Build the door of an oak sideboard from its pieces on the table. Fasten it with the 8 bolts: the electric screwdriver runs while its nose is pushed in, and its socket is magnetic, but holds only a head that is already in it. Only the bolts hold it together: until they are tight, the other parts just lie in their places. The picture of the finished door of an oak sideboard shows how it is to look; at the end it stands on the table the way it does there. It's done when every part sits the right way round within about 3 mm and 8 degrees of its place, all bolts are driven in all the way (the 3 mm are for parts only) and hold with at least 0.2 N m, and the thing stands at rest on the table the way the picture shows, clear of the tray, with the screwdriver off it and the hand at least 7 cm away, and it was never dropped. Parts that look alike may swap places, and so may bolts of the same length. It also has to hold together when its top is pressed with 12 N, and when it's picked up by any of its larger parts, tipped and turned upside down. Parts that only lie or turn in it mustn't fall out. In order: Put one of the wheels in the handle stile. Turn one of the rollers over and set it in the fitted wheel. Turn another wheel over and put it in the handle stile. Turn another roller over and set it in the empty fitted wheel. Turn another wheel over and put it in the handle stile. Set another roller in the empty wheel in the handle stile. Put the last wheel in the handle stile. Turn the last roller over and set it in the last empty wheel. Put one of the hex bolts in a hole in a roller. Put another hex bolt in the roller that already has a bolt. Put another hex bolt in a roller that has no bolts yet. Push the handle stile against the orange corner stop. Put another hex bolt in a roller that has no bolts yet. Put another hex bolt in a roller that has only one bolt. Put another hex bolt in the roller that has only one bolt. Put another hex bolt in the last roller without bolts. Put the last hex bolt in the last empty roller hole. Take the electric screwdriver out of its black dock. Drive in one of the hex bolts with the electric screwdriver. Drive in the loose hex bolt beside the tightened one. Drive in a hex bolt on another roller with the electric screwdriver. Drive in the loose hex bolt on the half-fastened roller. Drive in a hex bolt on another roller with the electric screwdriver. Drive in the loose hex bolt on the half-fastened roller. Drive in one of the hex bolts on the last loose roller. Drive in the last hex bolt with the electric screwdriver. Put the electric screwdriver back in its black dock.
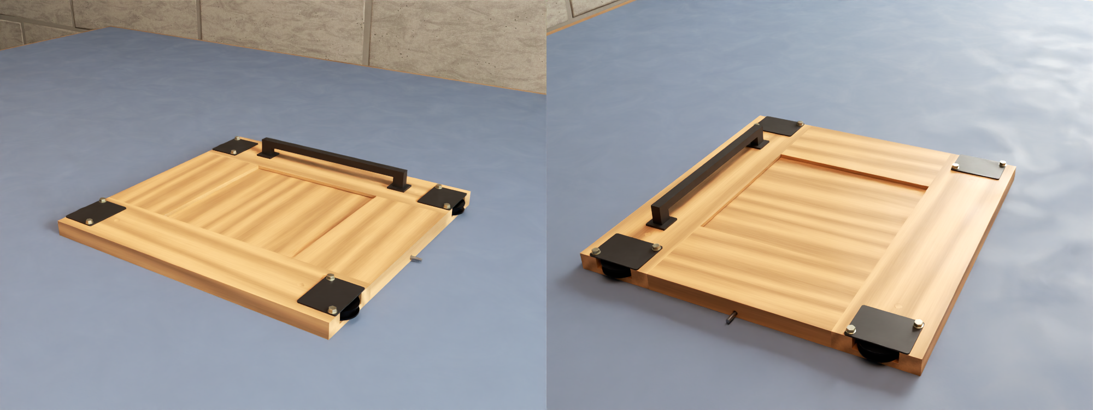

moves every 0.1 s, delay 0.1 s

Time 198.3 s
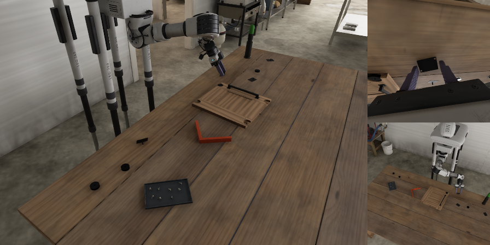C537 R562664590550585485528500596051e527575517

hold
hold
R500500500500500500493
hold
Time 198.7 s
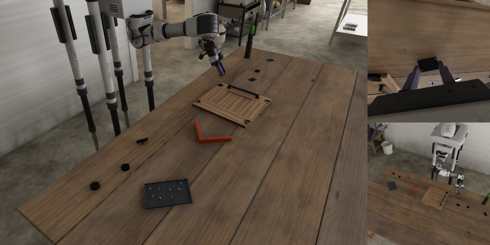C537 R562664590550585485528500596046e527575517

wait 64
R500498500
R500492500
R500485499500502500500
R499481497500508501500
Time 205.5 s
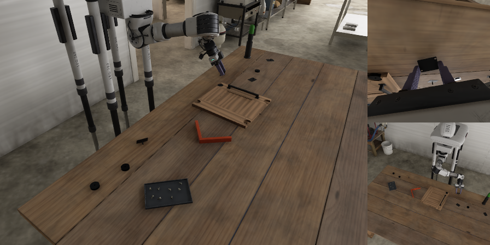C537 R562663590550585486528500596045e527574517

R498482495501516502500
R497484491502526504500
R496486488502533505500
R496487488503536505500
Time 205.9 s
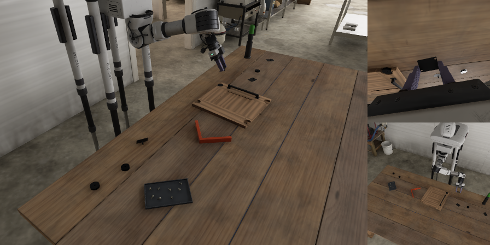C537 R561656588544587477547500588045e526571518

R495489488504537504500
R495492487504538503500
R495494486505538503500
R496495487505537503500
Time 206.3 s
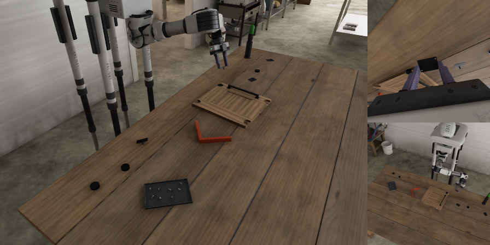C537 R559651582519591463589500546045e527572519

R495496487506537502500e496508488
R495497487506537501500
R495498486506538500500
R496498487505538499500
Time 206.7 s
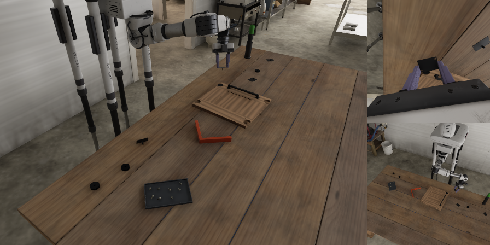C537 R557649576498594466600500495045e525574514

R496499488505537498500
R496499487505537498500
R495500487506537497500
R495499487505537496500
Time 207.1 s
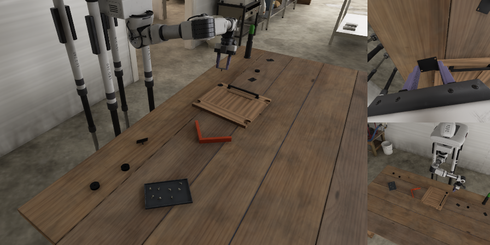C537 R555649571485596478583500444045e519575505

R496499487504537495500
R496498487503537495500
R496498487503537495500
R495498487502538495500
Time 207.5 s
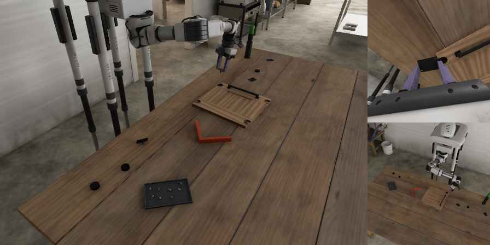C537 R553648566484598492543499410045e511574496

R495498486501538494500
R495498486500537494500
R495497487500537494500e478491485
R495497488499536495500e481501484
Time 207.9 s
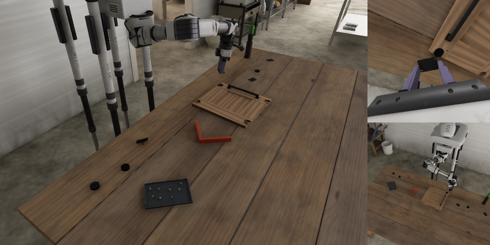C537 R551647561491600500491499400045e501570490

R496498488499533495500e483506486
R497498490498528496500
R497498492498523497500
R498498495498516498500
